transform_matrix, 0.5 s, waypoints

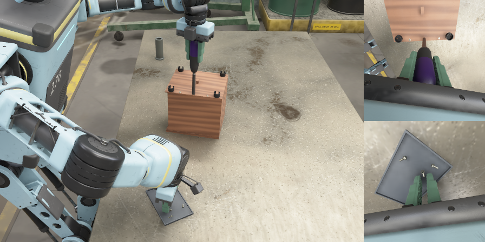R 423 -225 22, -10 3 -99, -22 -98 0, 11. L 501 144 330, 0 0 -100, 89 -46 0, 30. Base. Camera 485 -937 881, -2 80 -60, 100 2 0
right matrix: 0.970 -0.221 -0.103 0.423 -0.220 -0.975 0.026 -0.225 -0.106 -0.003 -0.994 0.022; gripper: 0.011
left matrix: 0.463 0.886 0.002 0.501 0.886 -0.463 0.003 0.144 0.004 0.001 -1.000 0.330; gripper: 0.030
base: 0.000 0.000 0.000

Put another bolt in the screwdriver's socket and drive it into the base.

right matrix: 0.970 -0.221 -0.102 0.422 -0.220 -0.975 0.026 -0.226 -0.106 -0.002 -0.994 0.015
left matrix: 0.466 0.885 -0.003 0.501 0.885 -0.466 0.007 0.144 0.005 -0.006 -1.000 0.325; gripper: 0.000
